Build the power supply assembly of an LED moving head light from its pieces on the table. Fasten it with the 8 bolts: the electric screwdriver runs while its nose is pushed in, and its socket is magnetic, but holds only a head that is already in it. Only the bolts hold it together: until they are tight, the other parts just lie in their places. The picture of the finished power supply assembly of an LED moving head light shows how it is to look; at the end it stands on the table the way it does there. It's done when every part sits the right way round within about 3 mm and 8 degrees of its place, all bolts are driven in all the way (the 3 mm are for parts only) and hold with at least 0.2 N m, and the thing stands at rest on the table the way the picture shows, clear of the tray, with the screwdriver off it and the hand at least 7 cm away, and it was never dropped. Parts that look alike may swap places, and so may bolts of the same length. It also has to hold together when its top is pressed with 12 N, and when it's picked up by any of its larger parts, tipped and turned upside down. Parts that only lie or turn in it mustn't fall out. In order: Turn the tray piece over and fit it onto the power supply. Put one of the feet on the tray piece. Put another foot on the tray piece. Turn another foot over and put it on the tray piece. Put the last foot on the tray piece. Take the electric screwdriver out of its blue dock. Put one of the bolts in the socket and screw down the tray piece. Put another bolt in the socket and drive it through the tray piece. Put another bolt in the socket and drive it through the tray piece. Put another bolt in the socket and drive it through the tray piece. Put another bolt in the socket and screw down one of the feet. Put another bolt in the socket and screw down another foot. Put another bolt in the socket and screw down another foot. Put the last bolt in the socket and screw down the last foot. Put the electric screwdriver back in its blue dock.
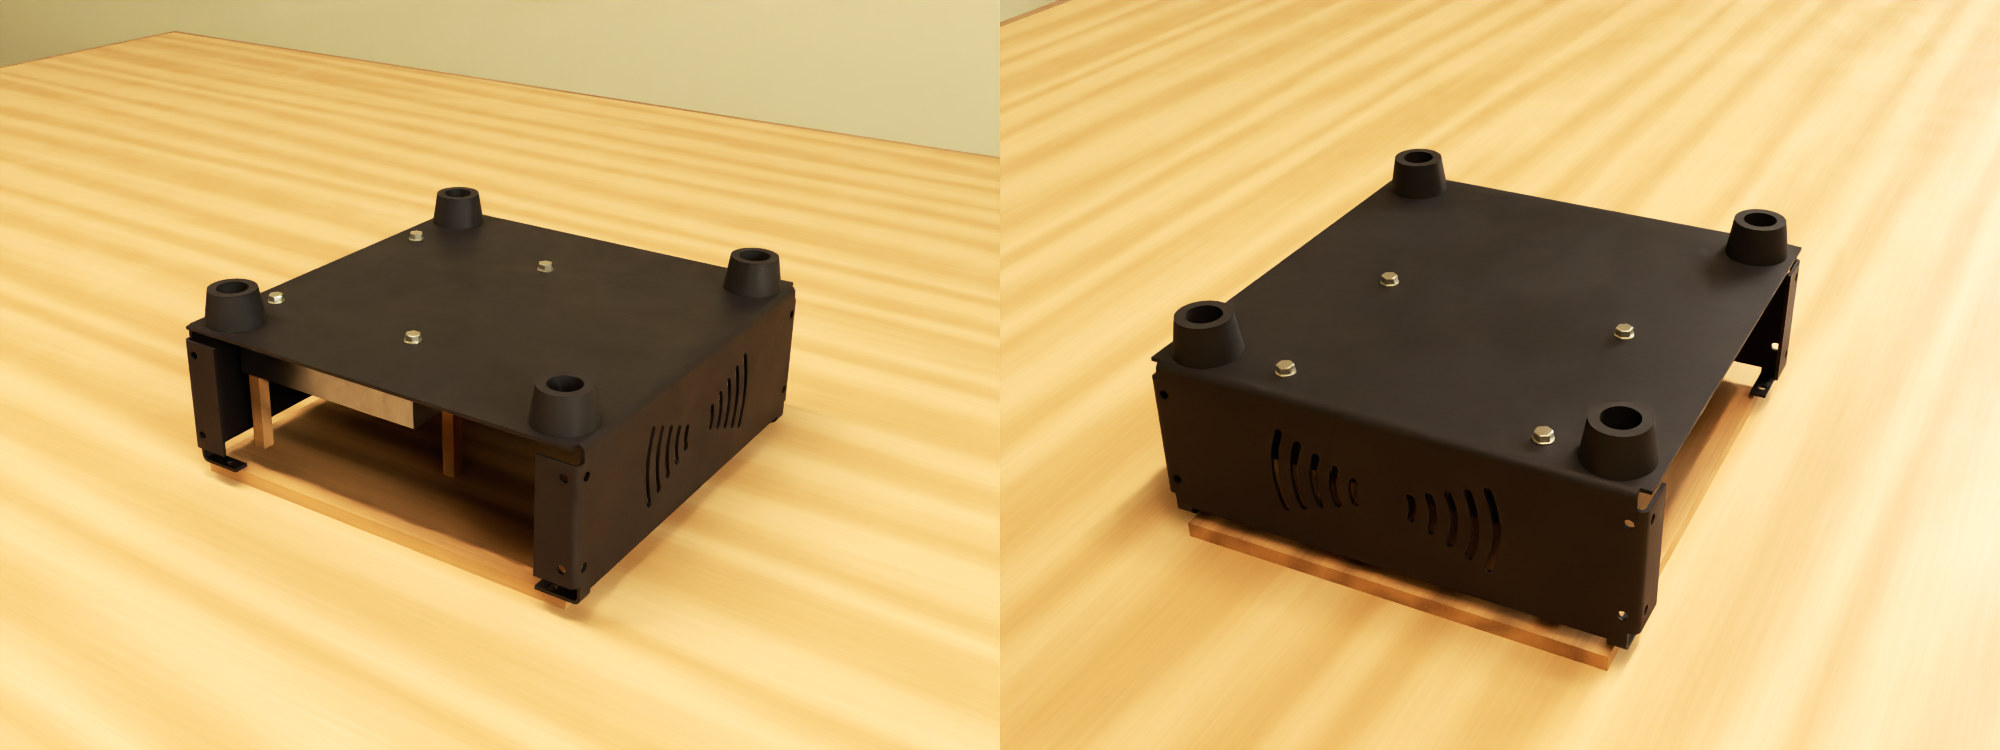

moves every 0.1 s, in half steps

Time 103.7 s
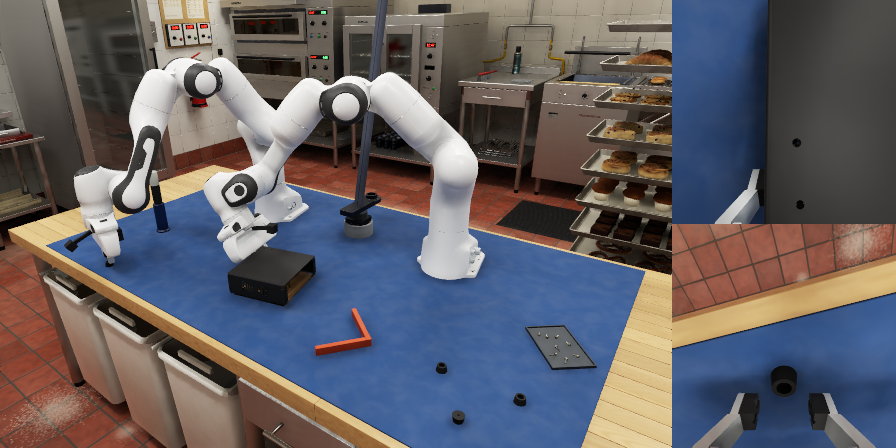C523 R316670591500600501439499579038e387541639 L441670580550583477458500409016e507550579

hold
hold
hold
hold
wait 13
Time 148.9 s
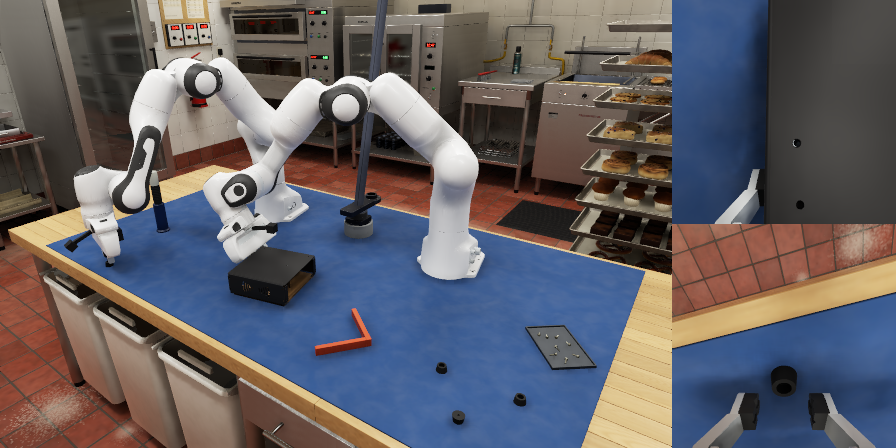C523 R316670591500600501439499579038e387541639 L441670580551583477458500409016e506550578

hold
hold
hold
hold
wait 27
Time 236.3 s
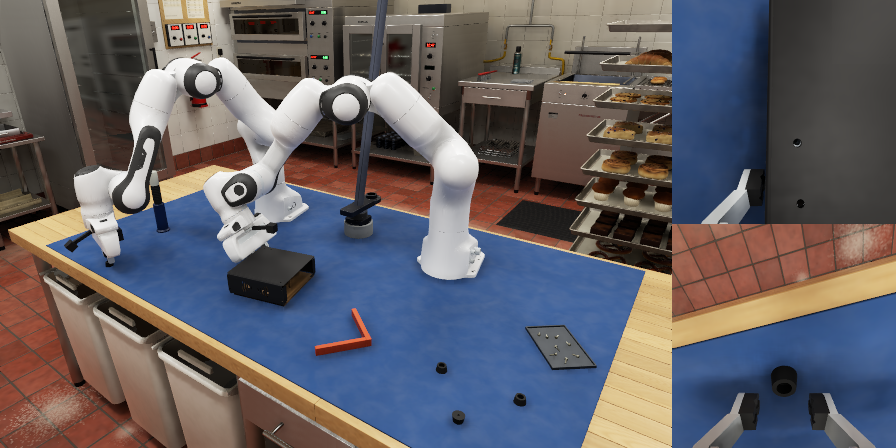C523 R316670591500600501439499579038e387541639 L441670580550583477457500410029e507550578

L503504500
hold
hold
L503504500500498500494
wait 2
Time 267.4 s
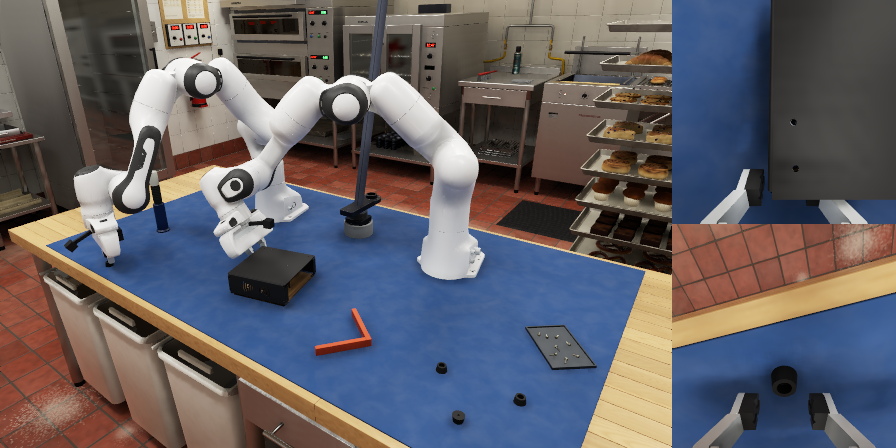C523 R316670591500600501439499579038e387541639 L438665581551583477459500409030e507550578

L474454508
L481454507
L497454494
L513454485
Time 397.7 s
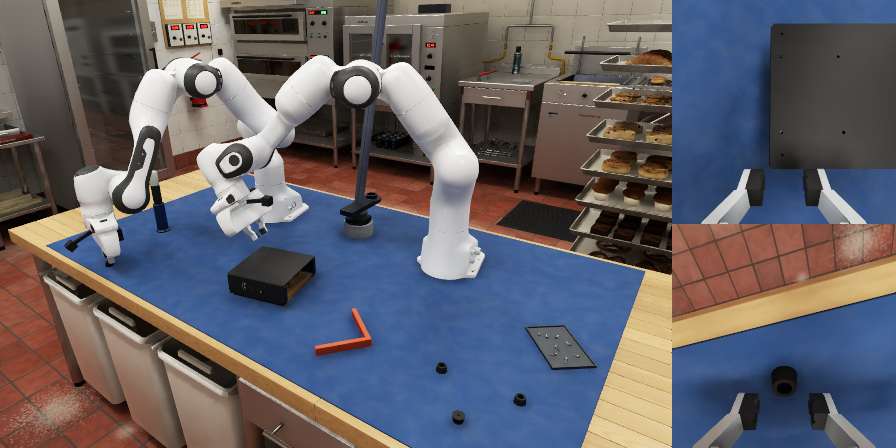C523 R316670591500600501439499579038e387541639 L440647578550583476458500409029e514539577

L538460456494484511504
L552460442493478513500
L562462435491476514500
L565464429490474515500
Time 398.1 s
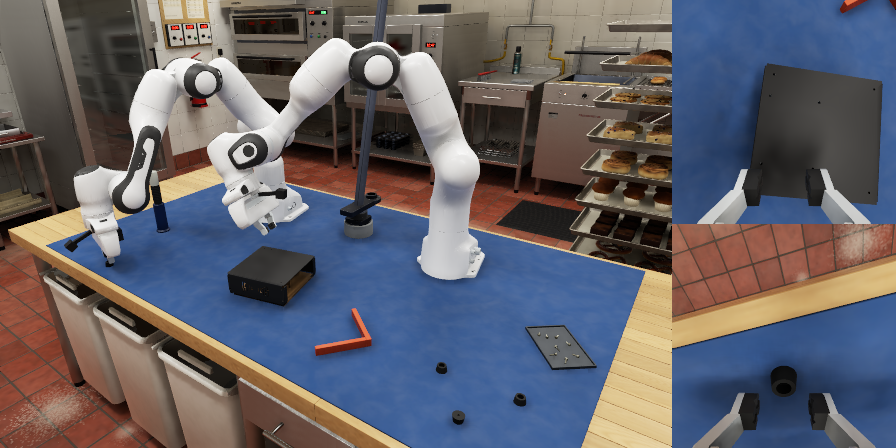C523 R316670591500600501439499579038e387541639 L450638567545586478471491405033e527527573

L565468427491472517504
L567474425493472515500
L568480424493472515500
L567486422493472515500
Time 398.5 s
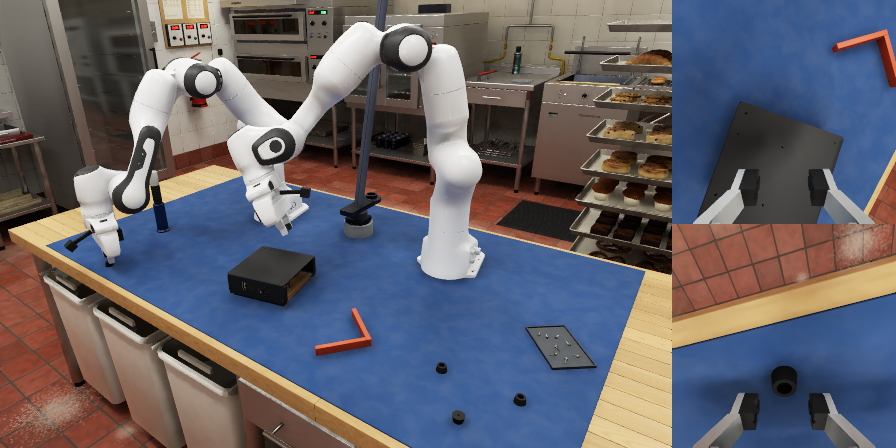C523 R316670591500600501439499579038e387541639 L464633551539590481493482402037e542518569

L565490424494472514500
L565494424494472514500
L565496424494472514500
L565500424494470514500
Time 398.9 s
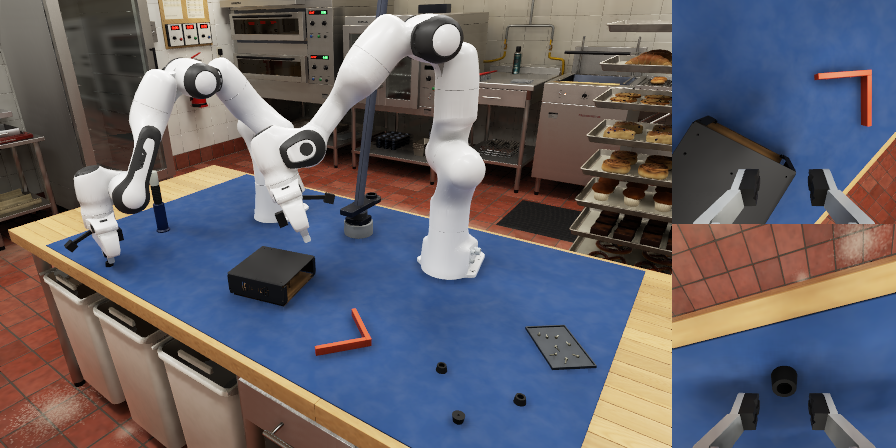C523 R316670591500600501439499579038e387541639 L479631535533593484516478404037e556513566

L568500424494470514500
L567500422494470514500
L566498421495470513500
L568498421495470513500
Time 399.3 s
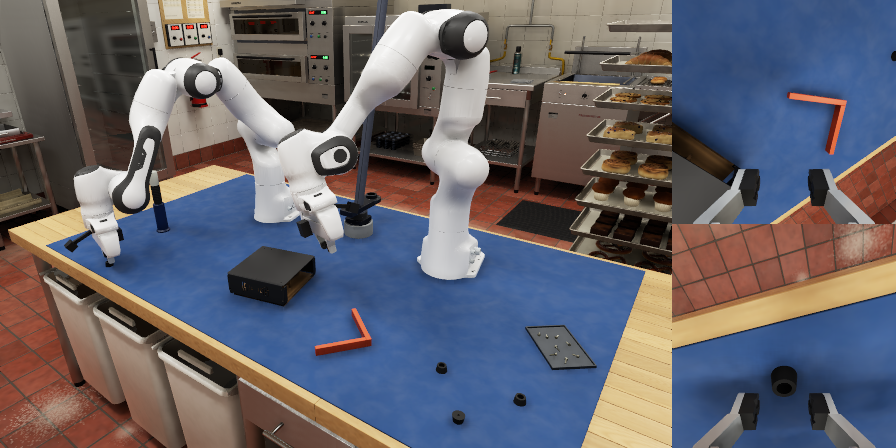C523 R316670591500600501439499579038e387541639 L493632519526596488539478411037e566511564

L570498422495470513500
L570502422497470511500e541498488
L570504422498470513500
L570506422498470513500
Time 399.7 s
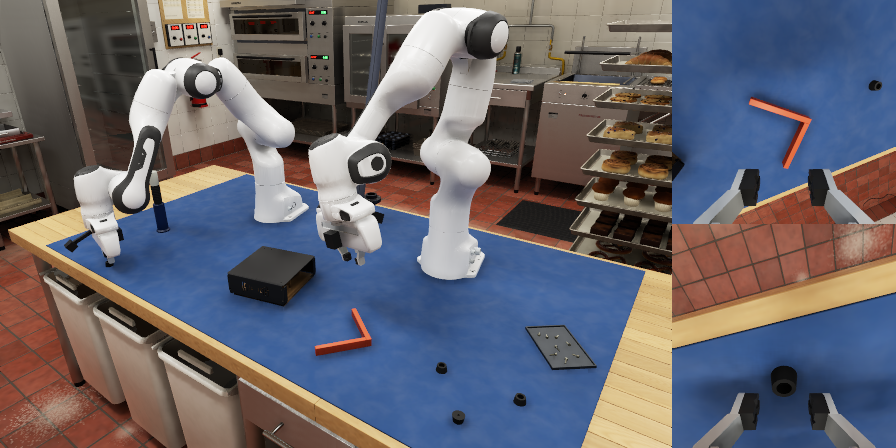C523 R316670591500600501439499579038e387541639 L508632502519598491560481423037e575511562

L568508424498468513500
L567514425498468510500
L567522428498470510500
R496506498 L564532431498470510500
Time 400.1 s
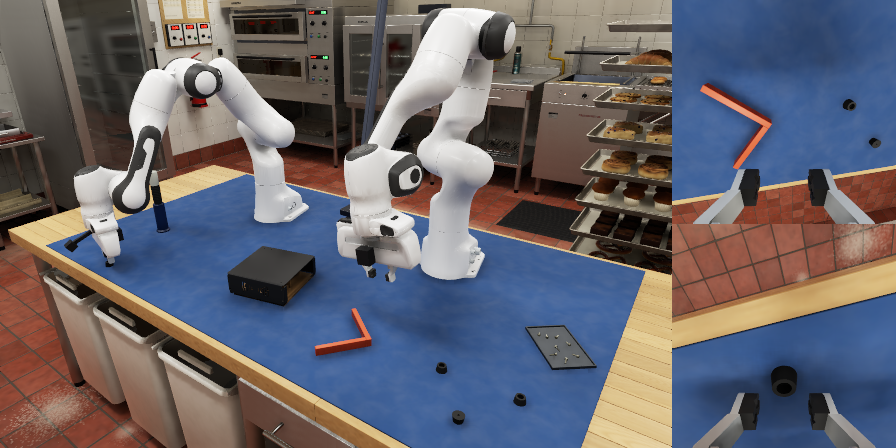C523 R316670591500600501439499579038e387541639 L522635486513599494578486439037e576511559

R494510497 L564540434500470511500
R497512497 L562550438501472510500
R497508497499500499500 L564556439500474508500
R499508499 L559562443501474507500
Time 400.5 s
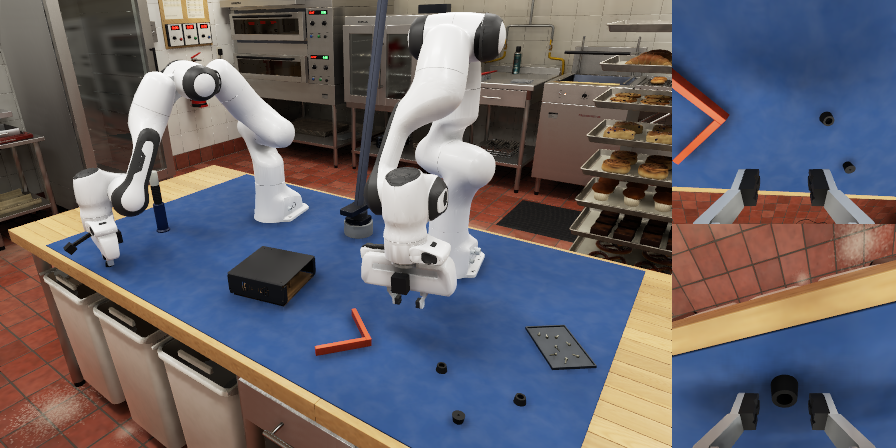C523 R316672590500600500439500579038e386542638 L536644473506600497590493456037e566513551

R499510501 L559566446501474507500
R501512501 L556568449501476507500
R500510503 L551568455500478506500
R500506500 L533566468500484503500
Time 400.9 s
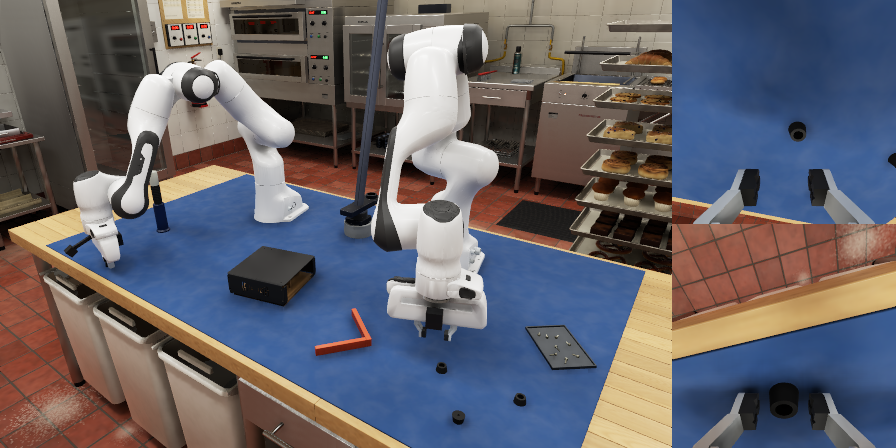C523 R316674590501600500439500579038e385544638 L548658462501600499596499473037e554521538

R500502500500500500481 L517562483501490501500
L506550494
R500500500 L501536499
L499518501
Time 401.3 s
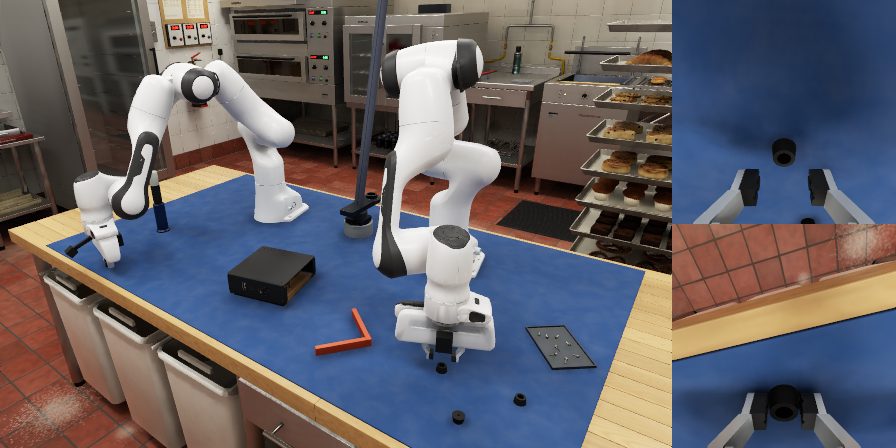C523 R316675590501600500439500579022e385544638 L551668460500600500597500477037e550528529

L500506500
hold
R500500500500500500495
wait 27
R500490500
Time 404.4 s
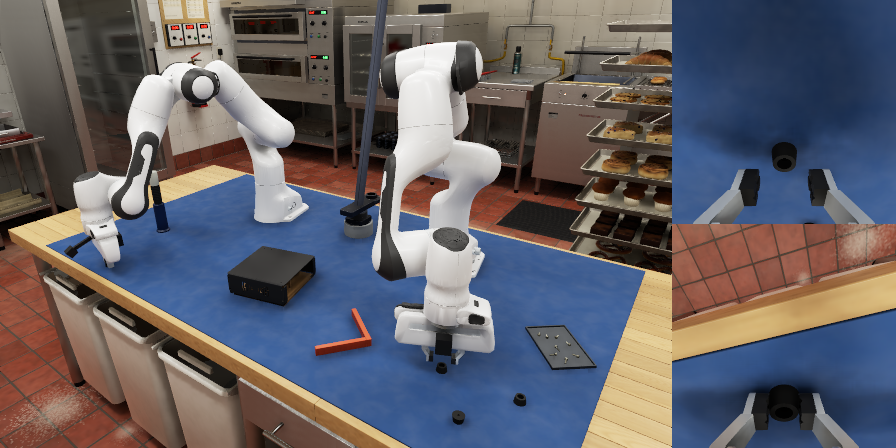C523 R316675590501600500439500579022e385544638 L551669460500600500597500477037e549528528

R500472500
R506456497500498500500
R518450496500496500500
R544456494500490500500
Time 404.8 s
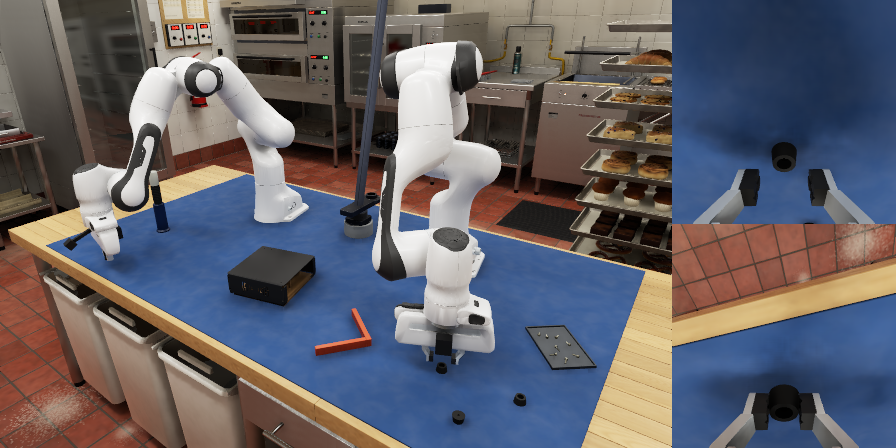C523 R317667590500600500438500578022e388539640 L551669460500600500597500477037e549528528

R572470492500484500500
R595484490501480499500
R599488488501478499500
R601486487500478500500
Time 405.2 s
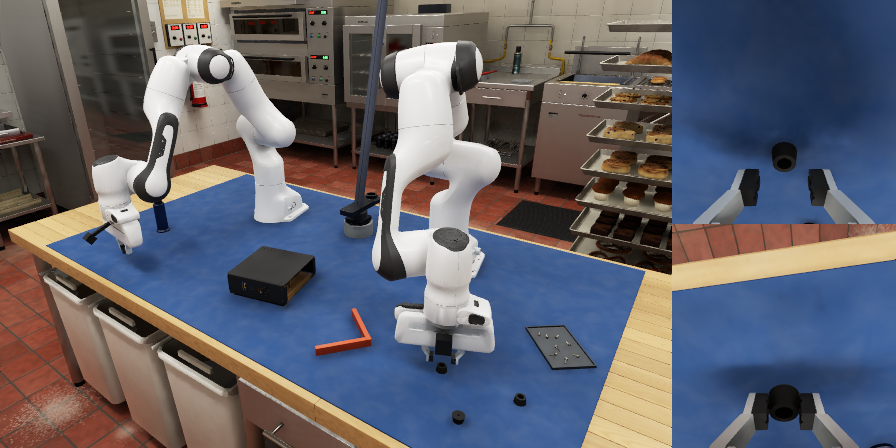C523 R335662588500600500428500569022e397530643 L551669460500600500597500477037e549528528

R602486491500478500500
R599486491501478499500
R598486490501476499500
R599488488501476499500
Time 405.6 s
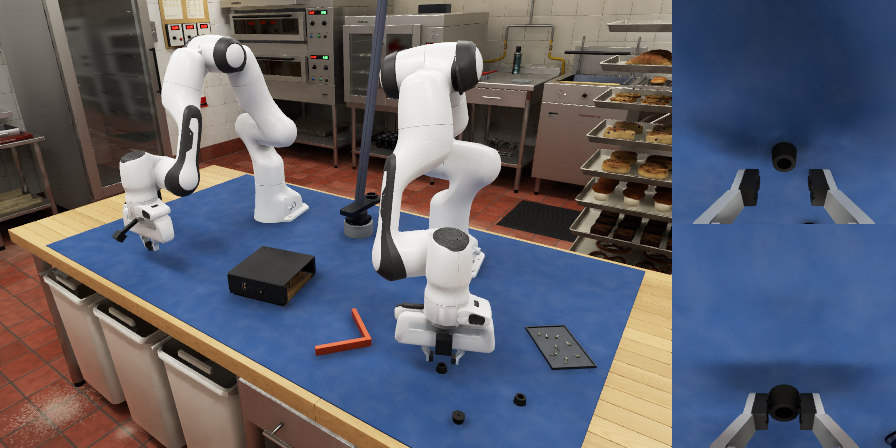C523 R356659586500600500417500556022e407524646 L551669460500600500597500477037e549528528

R599488488500478500500
R601488487500478500500
R604486487500478497500
R601486490500478497500
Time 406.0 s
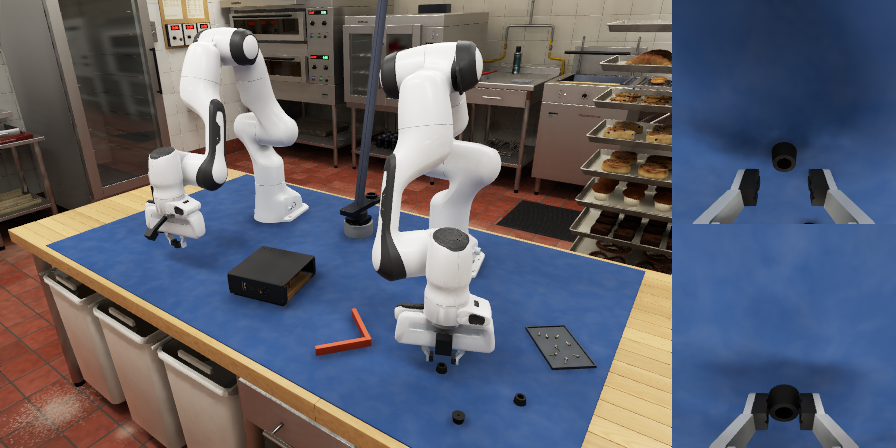C523 R378656584500600500409500542022e415519650 L551669460500600500597500477037e549528528

R598488490501478499500
R598488490500478500500
R599488488500478500500
R599488488500476500500
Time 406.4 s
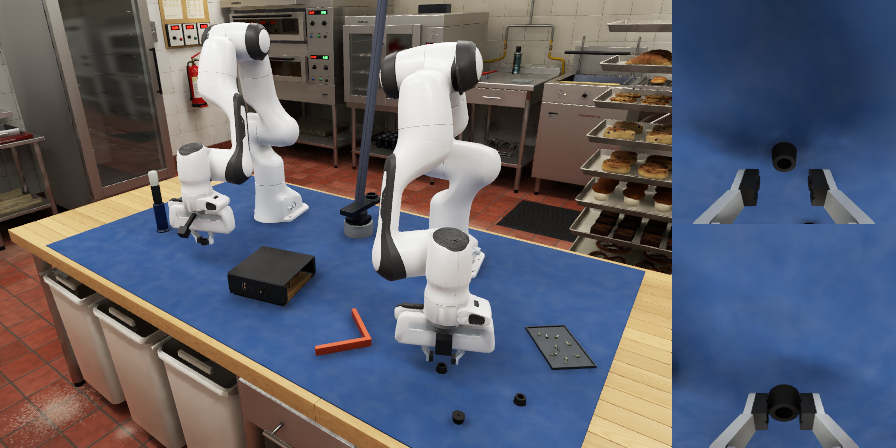C523 R399654582499600500404499527022e423516653 L551669460500600500597500477037e549528528

R598490490501476499500
R598488490500478497500
R601488490500478497500
R601486490500478500500
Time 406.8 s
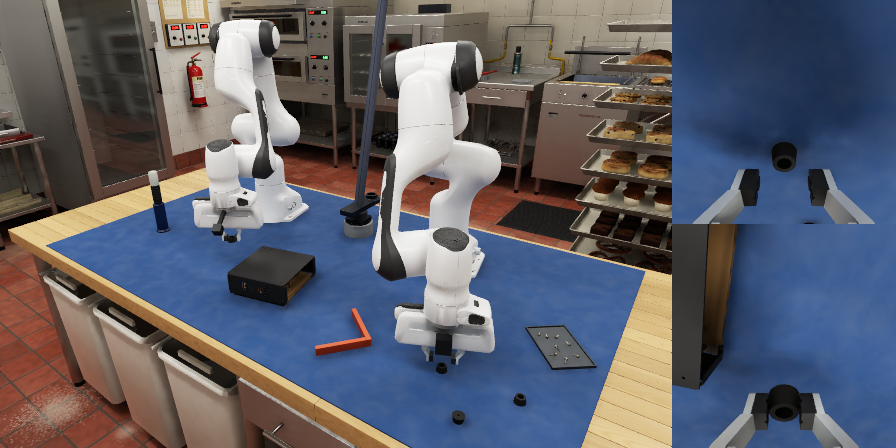C523 R420651580500600500400500510022e429515656 L551669460500600500597500477037e549528528

R601486490500478500500
R588494491500480500500
R571504493501484499500
R547516497500488497500
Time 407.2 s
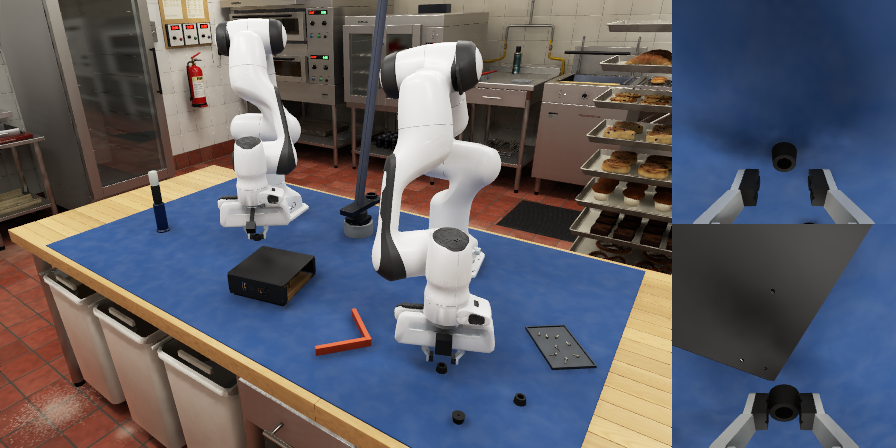C523 R438650578499600501400499496022e433515656 L551669460500600500597500477037e549528528

R523524498
R506522500
R500512500
hold
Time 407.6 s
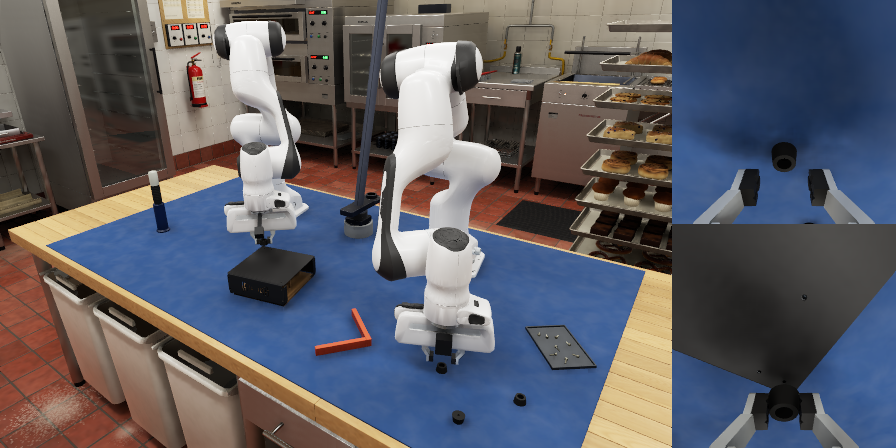C523 R441654578500600500400500493022e433516652 L551669460500600500597500477037e549528528

hold
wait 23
R500502500
R499506501
R499510501
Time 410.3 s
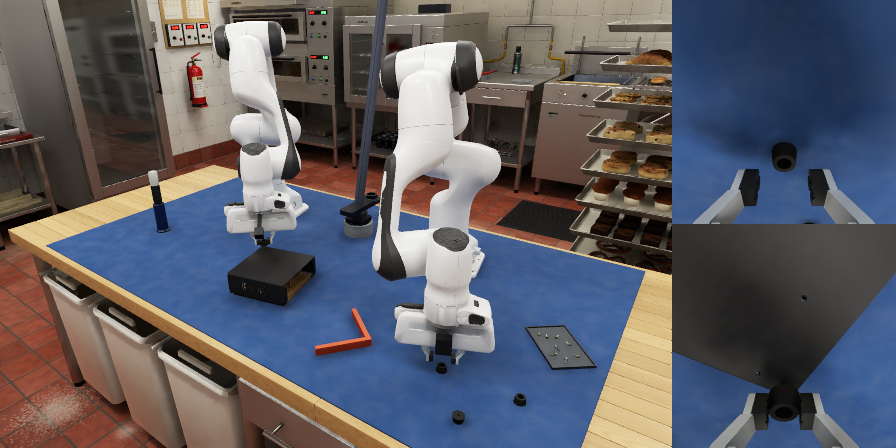C523 R441654578500600500400500493022e433516651 L551669460500600500597500477037e549528528

R499510501
R500508500
R500506500
R500506500
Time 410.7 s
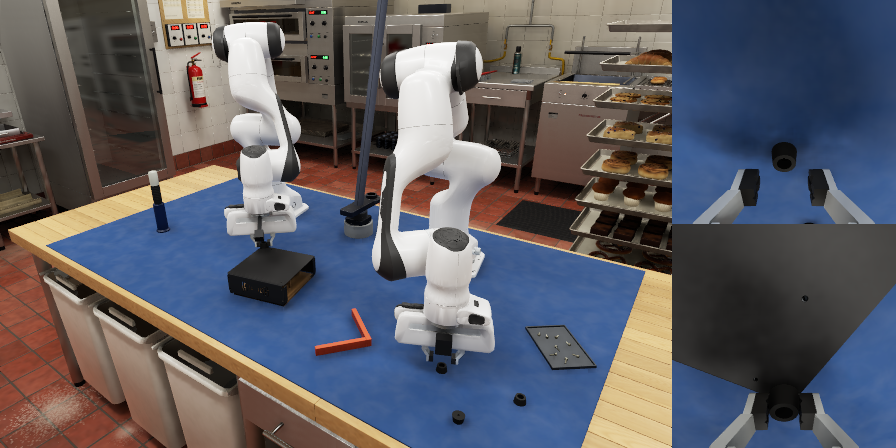C523 R441656578500600500400500493022e432517650 L551669460500600500597500477037e549528528

R500504500
R501504499
hold
R500502500
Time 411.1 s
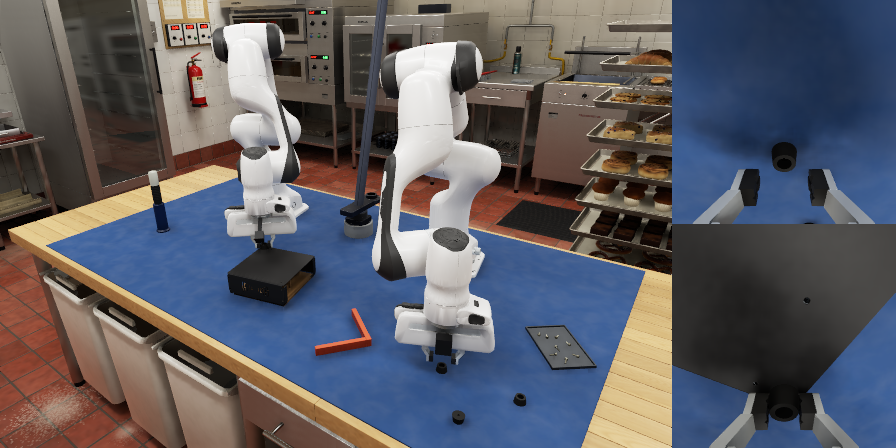C523 R441657578500600500400500493022e432517649 L551669460500600500597500477037e549528528

R500500500500500500516
hold
hold
hold
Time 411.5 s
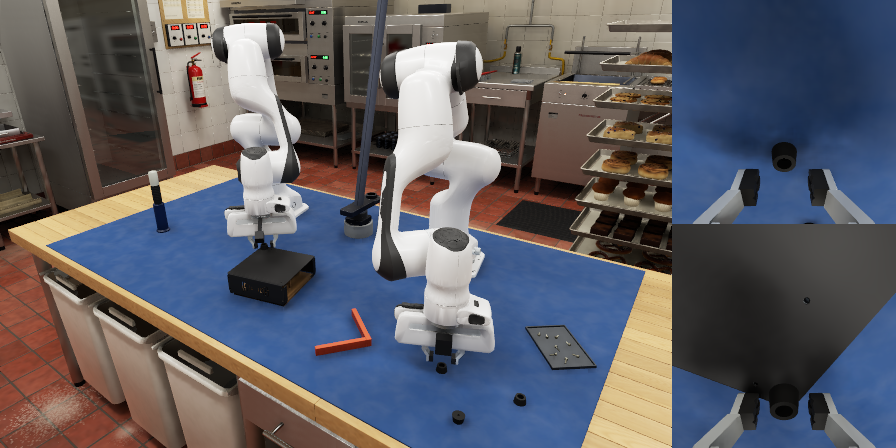C523 R441657578500600500400500493038e432517649 L551669460500600500597500477037e549528528

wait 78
R500486500
R499470499
R494452497497500497500
R486442500495500491500
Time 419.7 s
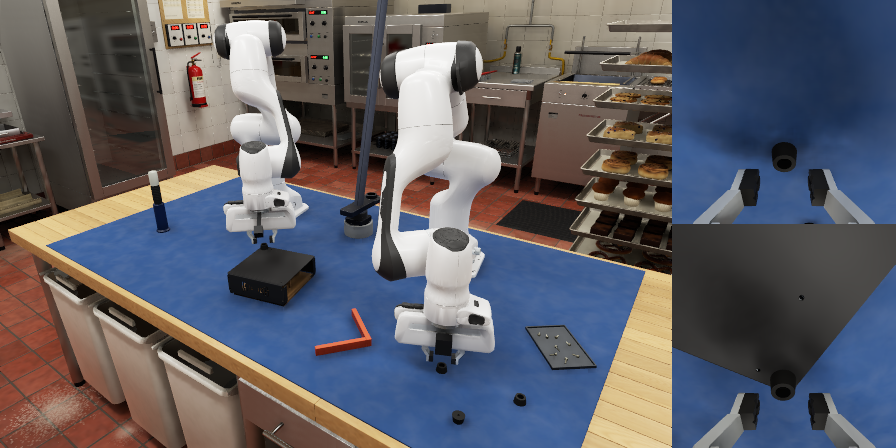C523 R441651578501600499400501493038e433515654 L551669460500600500597500477037e549528528

R470438501486500483500
R453444500479498475500
R442448500475498468500
R435446498474500464500
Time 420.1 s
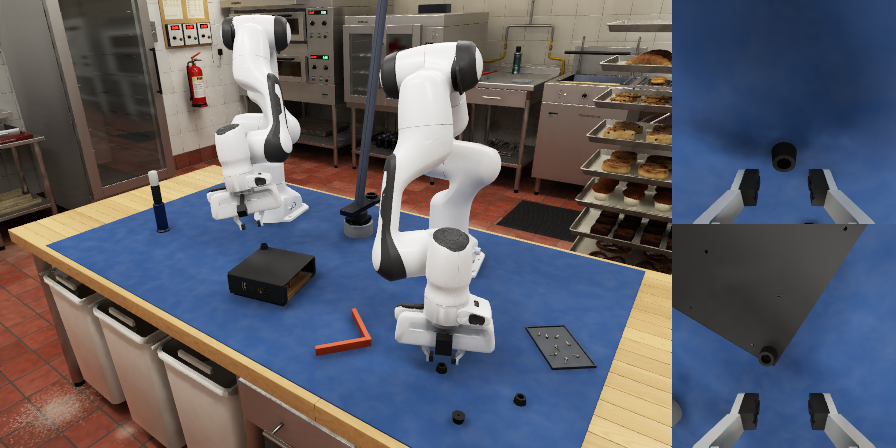C523 R432639578519597486402517490038e436511668 L551669460500600500597500477037e549528528

R434442500471500464500
R429436501468500461500e480494549 L499504499
R425430502466500458500 L500508497499500501500
R422428502464498457500 L501510499
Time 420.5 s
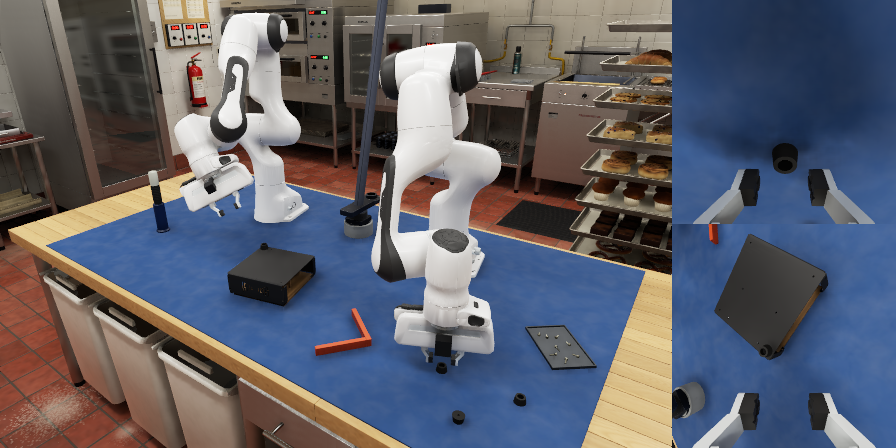C523 R418626578545582465411542483038e433510678 L550670460500600500597500477037e549529527

R422428505464498457500 L501508499
R422432505466498455500 L497510500
R422434502466500455500 L500510500
R422436502466500455500 L501512501
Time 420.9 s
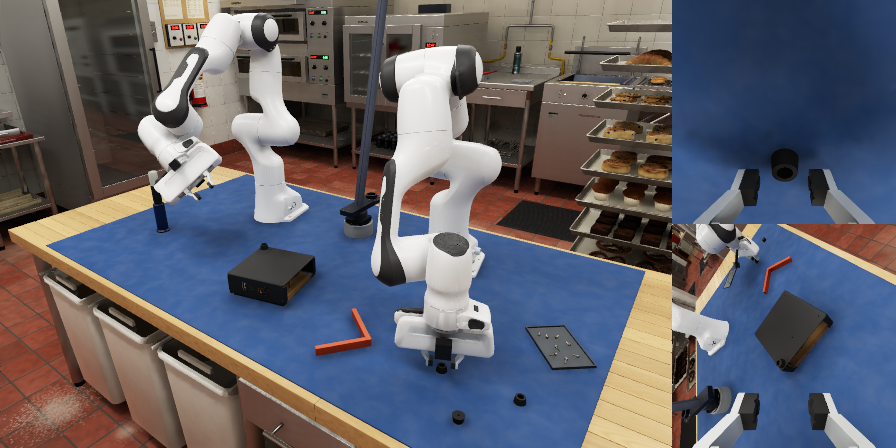C523 R402611578567552448427561468038e427511678 L550672460500600499597500477037e549530526

R421434504466498455500 L501512501
R421434504464498457500 L500512500
R426434501464500457500 L500508500
R452446493471500464500 L500506500
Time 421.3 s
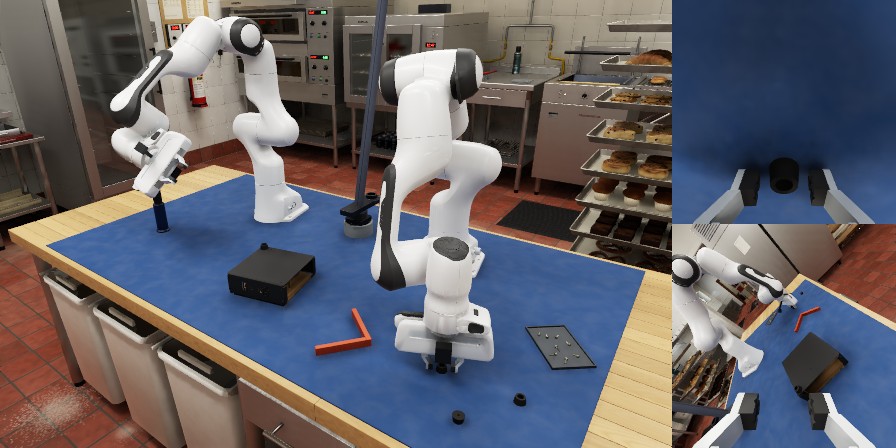C523 R385596579577515439447569451038e417513669 L551674460500600499597500477037e549531524

R481464483482498476500 L500504500500500500482
R506484478492498486500
R517496481
R516502488
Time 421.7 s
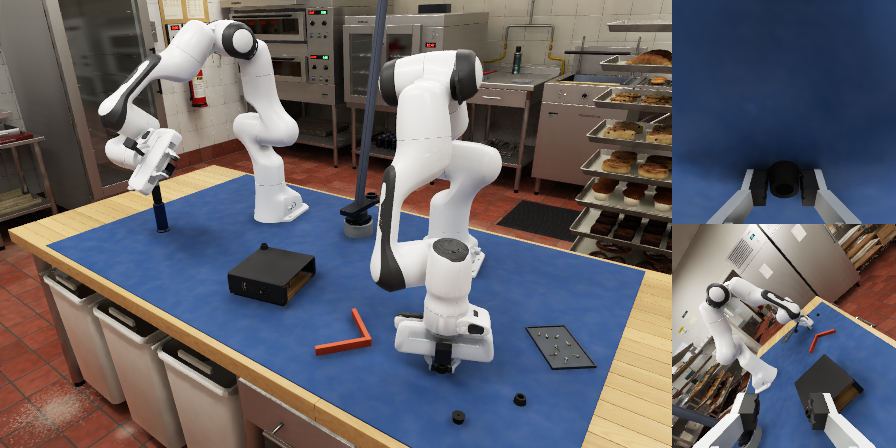C523 R384591575579501438456570444038e414515664 L551675460500600499597500477023e548532524

L500500500500500500494
hold
hold
hold
R500500500499500499500
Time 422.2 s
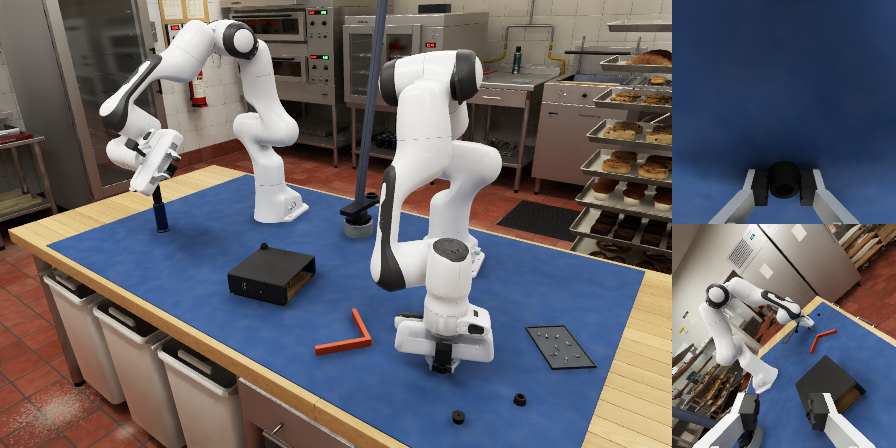C523 R385591574579501439456571444038e415515664 L551675460500600499597500477022e548532524

hold
hold
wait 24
L500498500
L500484500
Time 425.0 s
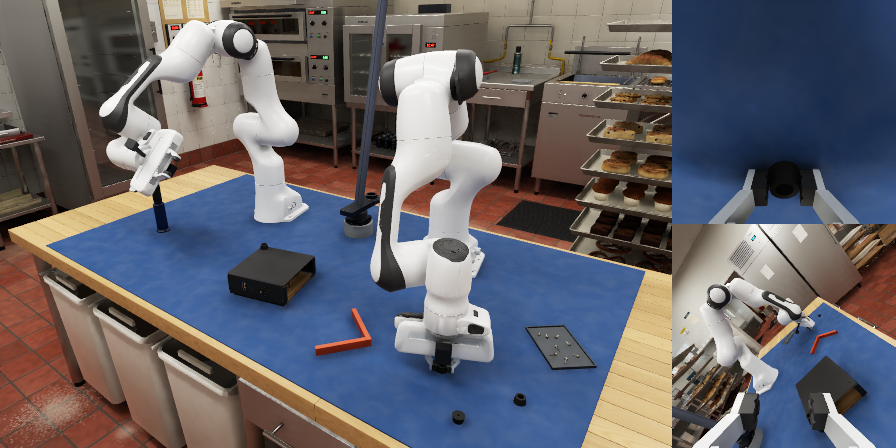C523 R385591574579500438457571444038e414515664 L551675460500600499597500477022e548532524

L499468501
L491456508500504500500
L481452521501508499500
L458460537500516500500
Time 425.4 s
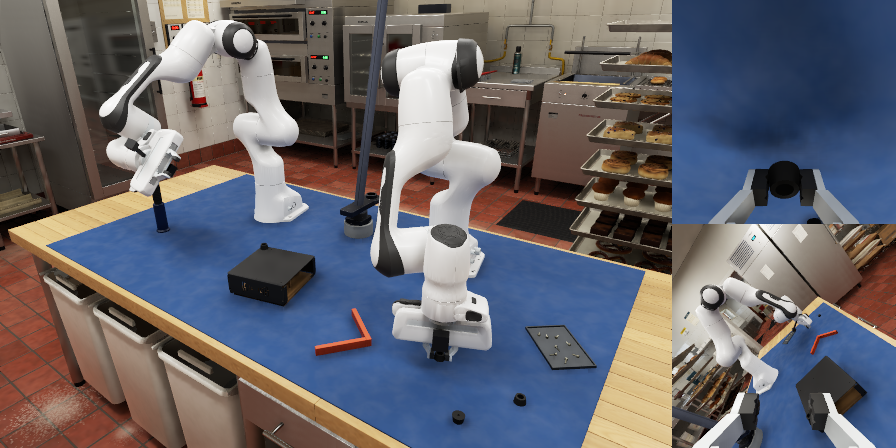C523 R385591574579500439457571444038e414515664 L549667462500600499597500475022e550526531

L439474555500524500500
L426486565501530499500
L422486566500530500500
L422486569500530500500
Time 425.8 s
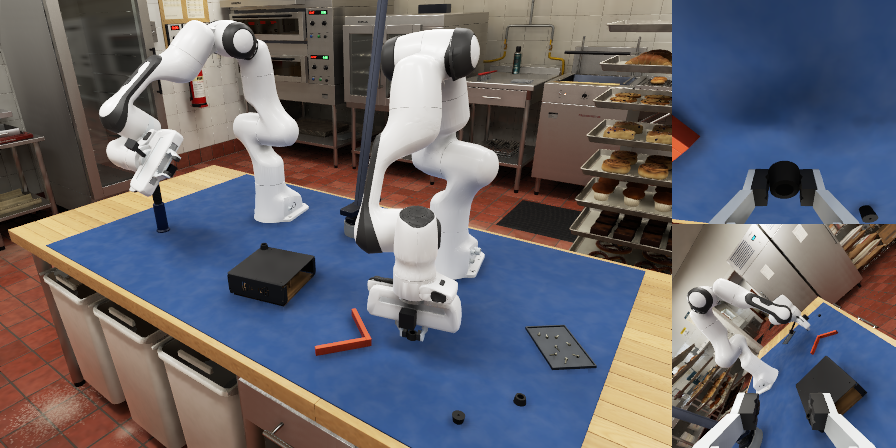C523 R385591574579500439457571444038e414515663 L534662474500600499590500456022e550521540

L426484570500530500500
L428484572501530501500
L428484575501528501500
L429486576503526500500
